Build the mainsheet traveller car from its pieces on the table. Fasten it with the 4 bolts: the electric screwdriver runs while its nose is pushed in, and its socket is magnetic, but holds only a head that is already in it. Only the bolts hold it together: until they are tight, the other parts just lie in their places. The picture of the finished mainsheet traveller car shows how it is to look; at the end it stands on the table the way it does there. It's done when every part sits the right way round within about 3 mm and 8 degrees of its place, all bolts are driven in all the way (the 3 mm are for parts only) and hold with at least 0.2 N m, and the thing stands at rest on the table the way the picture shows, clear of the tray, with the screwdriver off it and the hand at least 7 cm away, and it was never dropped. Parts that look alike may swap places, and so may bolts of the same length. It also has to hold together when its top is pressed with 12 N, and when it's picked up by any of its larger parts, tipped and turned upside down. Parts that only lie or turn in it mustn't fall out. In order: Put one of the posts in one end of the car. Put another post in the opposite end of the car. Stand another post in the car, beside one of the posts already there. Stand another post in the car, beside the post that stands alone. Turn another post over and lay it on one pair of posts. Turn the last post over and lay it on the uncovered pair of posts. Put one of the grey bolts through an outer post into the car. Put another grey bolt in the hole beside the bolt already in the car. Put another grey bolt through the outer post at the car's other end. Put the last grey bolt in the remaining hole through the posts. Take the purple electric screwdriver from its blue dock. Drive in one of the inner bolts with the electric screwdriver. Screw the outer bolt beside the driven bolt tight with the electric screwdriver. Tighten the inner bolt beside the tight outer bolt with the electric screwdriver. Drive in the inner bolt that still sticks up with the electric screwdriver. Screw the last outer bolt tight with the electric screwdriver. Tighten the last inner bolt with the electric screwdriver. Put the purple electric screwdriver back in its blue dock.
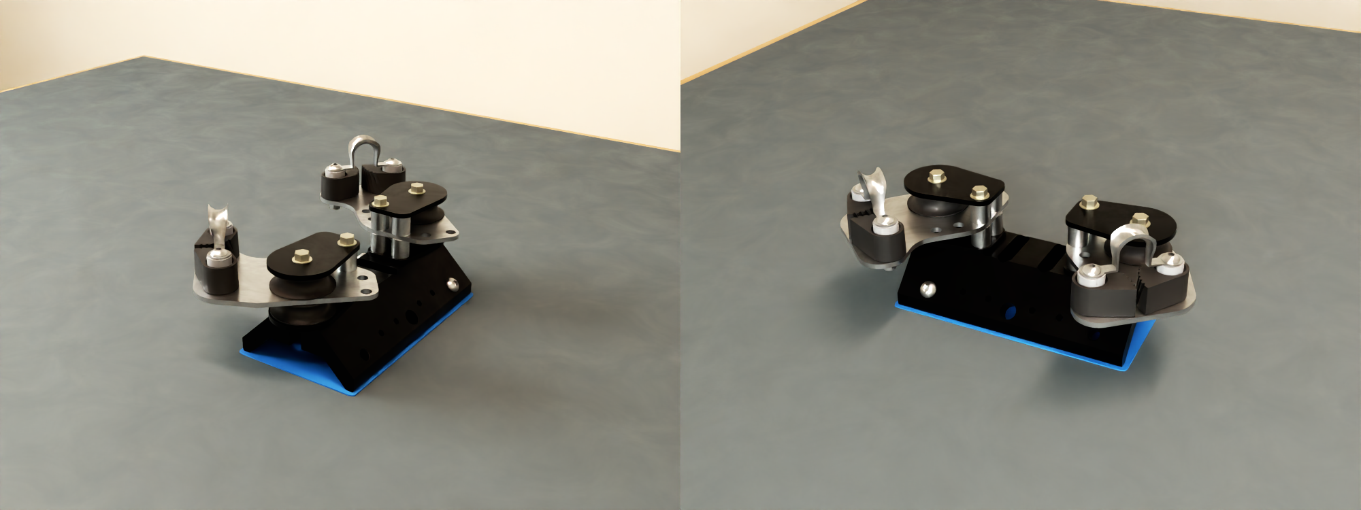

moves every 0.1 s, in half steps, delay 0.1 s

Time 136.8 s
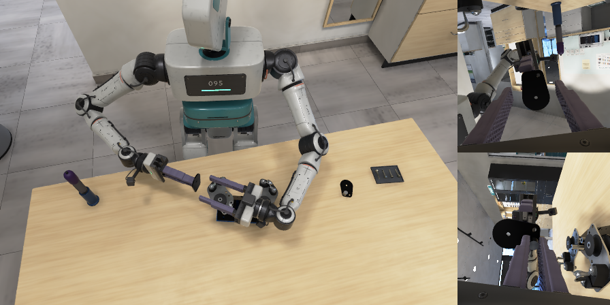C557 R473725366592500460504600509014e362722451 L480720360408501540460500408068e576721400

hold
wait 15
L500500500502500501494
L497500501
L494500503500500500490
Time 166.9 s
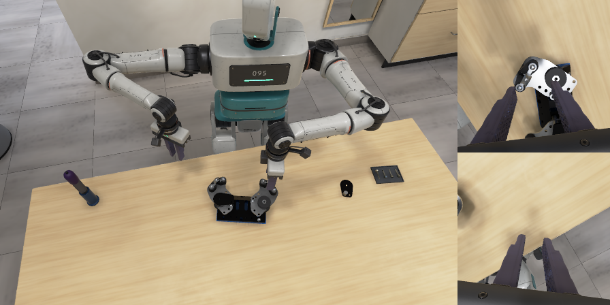C557 R451743404501600500412500548028e391671450 L536735373500600500493500400055e607674397

L543508501500504500500
L563512502500506500497
L579518502500508500500
L586522502500508500493
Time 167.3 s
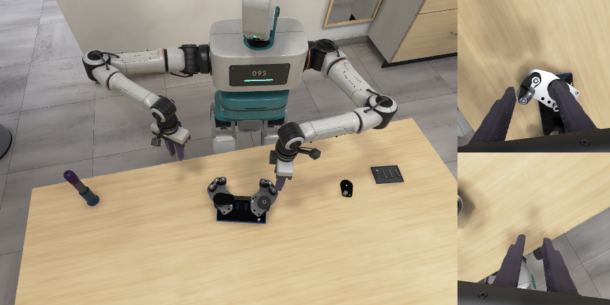C557 R451743404501600500412501548028e391671450 L545737374499600500490500400058e616675400

L589524504501506498500
L589526504501508498500
L589528504501508498500
L588528505501508498500
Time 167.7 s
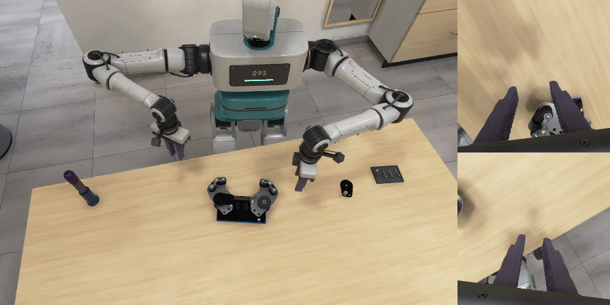C557 R451743404501600500412501548028e391671450 L565742374499600500484500401051e632679409

L588528505500508500503
L588530505500508500500
L588530505501508498500
L588532505501506498496
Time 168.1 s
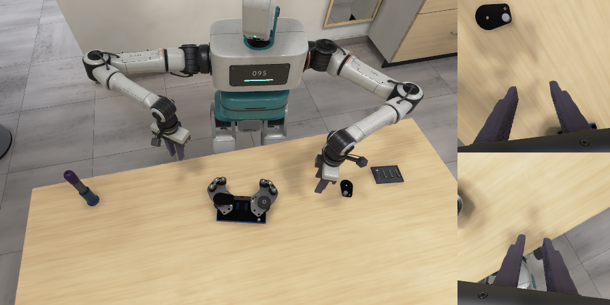C557 R451743404501600500412501548028e391671450 L584749376499600500478500402054e645682421

L588532505501506498500e538502555
Re500500500 L588534505500508500500
L584536505498508499506e529504550
L572536506499506497500
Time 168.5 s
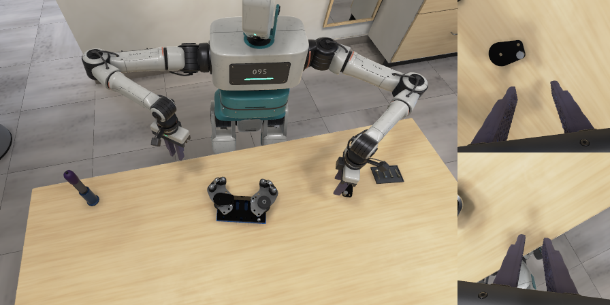C557 R451743404501600500412501548028e391670450 L604756377499600500472500404050e654684433

L552528501498504499500
L533530502500502500500
L516522500
L504514497
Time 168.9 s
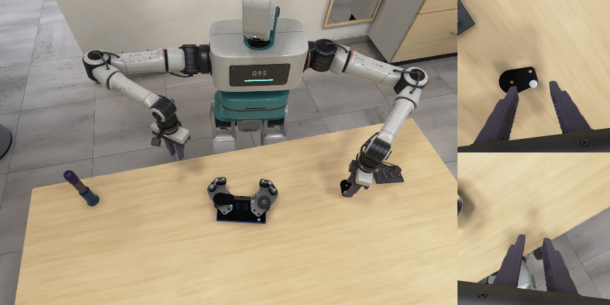C557 R451743404501600500412501548028e391671450 L616763378500600500469500405050e657685440

hold
hold
hold
hold
L500500500
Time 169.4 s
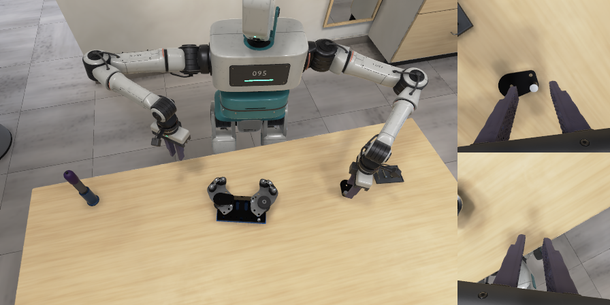C557 R451743404501600500412500548028e391671450 L617765377500600500469500405050e657685440

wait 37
L500502500500500500482
L499510502
L496518503
L495526502
L496530503
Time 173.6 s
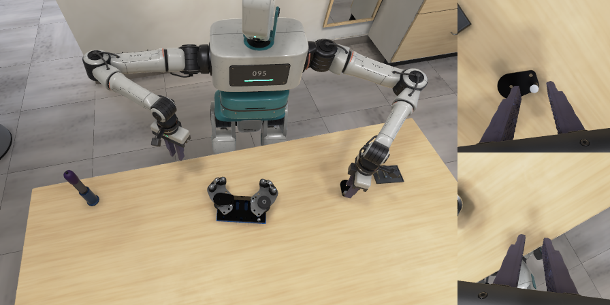C557 R451743404501600500412500548028e391671450 L616768378500600500469500405033e657686440

L498528504
L497520501
L498514499
hold
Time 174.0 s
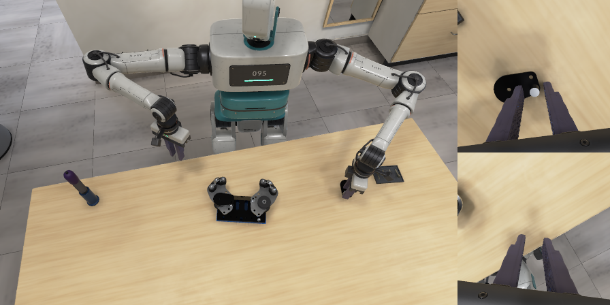C557 R451743404501600500412500548028e391671450 L616773378500600500469500405032e656688439

L500502500
L500500500500500500468
hold
hold
hold
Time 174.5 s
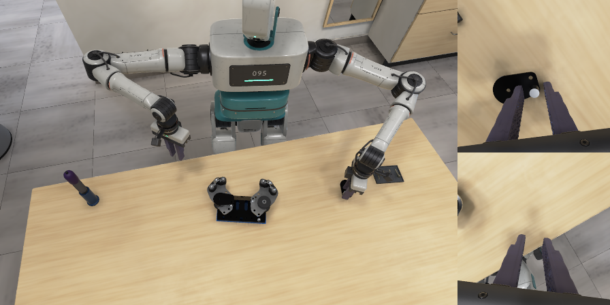C557 R451743404501600500412500548028e391671450 L616774378500600500469500405032e656688439

hold
hold
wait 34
R503500499499500497500 L500498500
R509498496497502489500 L500490500
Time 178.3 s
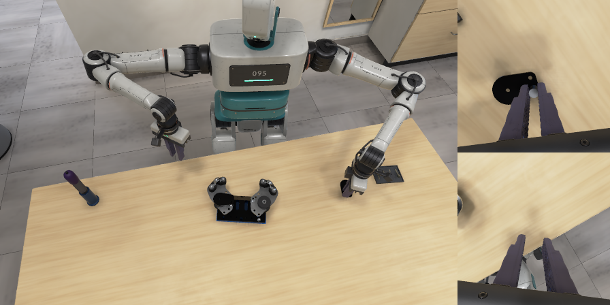C557 R451743404501600500412501548028e391671450 L616774378500600500469500405014e656688439

R518494492494504478504 L496480498
R535490487489508462500 L488466498502496505500
R549484481483510447508 L474458497502490513500
R557480475482512438500 L455456498501482523500
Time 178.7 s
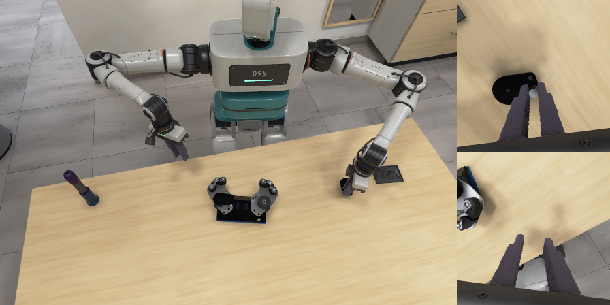C557 R457741402523597493417523551036e389678458 L614768378497600500471500404014e656687439

R561480472482516433507 L437456498502474533500
R561480472482518433500 L425456495506470540500
R560478474485518437506 L419458494510468544500
R557478472487518440500 L416460495512466545500e502498505
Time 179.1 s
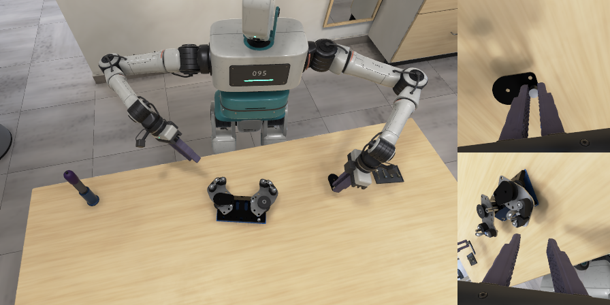C557 R470736396565572476446566553049e390696476 L599758377471596500492498400014e657686441

R554478473490518444507e525560537 L415462492513468546500
R552480476494516449500 L414462494516470545500e501508503
R552480476498516453507 L414462498519470545500
R549482477500514459500 L414460498521472546500
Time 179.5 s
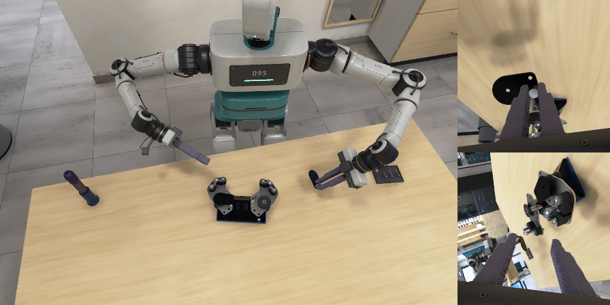C557 R482732390584539463485583553063e395708484 L580750375441580499515511402014e657687441

R547484480504510463504 L416460499522476547500
R547486480509506466500 L418458496525478546500
R549488481512504470500 L419458494528480545500
R549490481514500475500 L419458494528482545500
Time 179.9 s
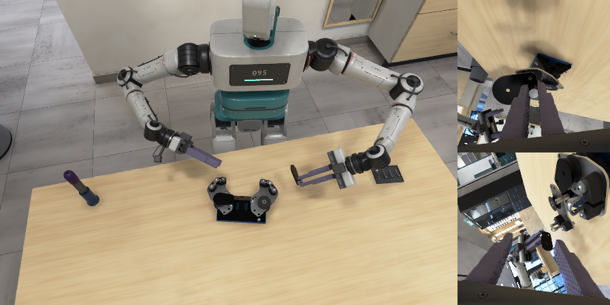C557 R493728385589517458512581557067e399717482 L562741375417556499525536410014e656691440

R548490483516494479500 L420460497529484546500
R546490482520490481500 L421460498531486547500e481538480
R546492482520486484504 L424462497530490544500
R547494485520480488500 L429466497528492541500
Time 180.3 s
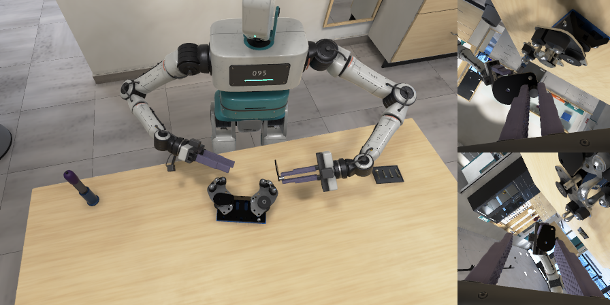C557 R504726381593507463521570568067e402725472 L544732374403524498517563424014e653699436

R548496488521476491500 L437472498526494535500
R549498490519472490500 L456480496518498526500
R546498491516470491497 L475488495510498515500
R542498491516470493500 L489496499505498507500
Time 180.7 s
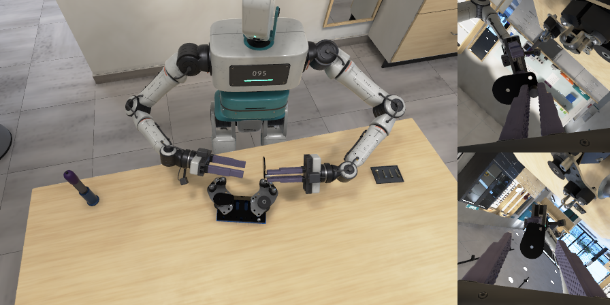C557 R515725379599503484512557581071e408731455 L532726373400502497503577437014e647709432

R536498492512472495500
R525498496506480497500
R514498499504490497500
hold
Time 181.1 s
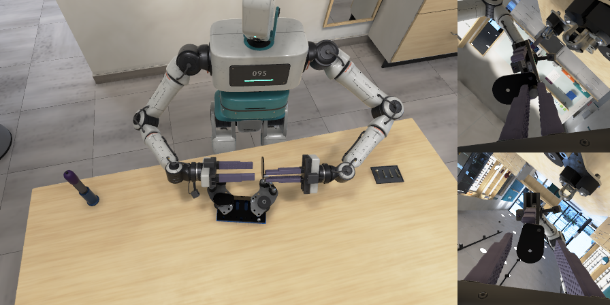C557 R522724377600500502499550586068e417735441 L531726373400500496502578438014e646710432

hold
R498500499499500502500
hold
hold
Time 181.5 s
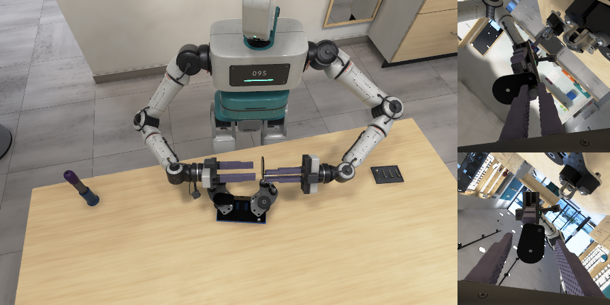C557 R522724377600500503498550586068e418735440 L531726373400500496502578438014e646710432

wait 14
R503500499500500500494
R505502498
R510502499500500500490
R517498498
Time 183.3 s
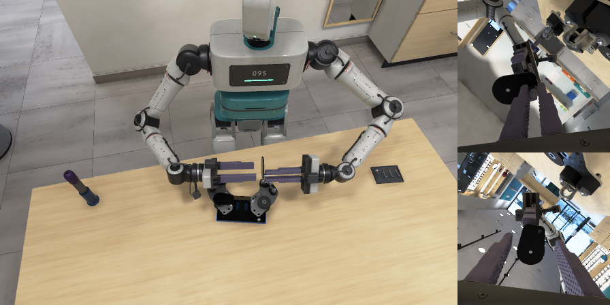C557 R523725377600500503498550586066e418735440 L531726373400500496502578438014e646710432

R523498499500498500500
R525498500
R522498498
R516498500
